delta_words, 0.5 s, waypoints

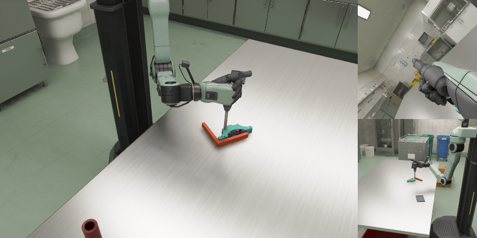R 219 563 924, 76 2 65, 65 -4 -76, 0, tips 80 114 95, 29 41 75, 7 38 73, -15 39 79. Base. Camera 1542, -1 63 78, 100 1 0

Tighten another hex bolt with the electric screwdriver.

R down 9 near 2 tipaway 1t499500501i500504498m500503496r500503495 B500500500
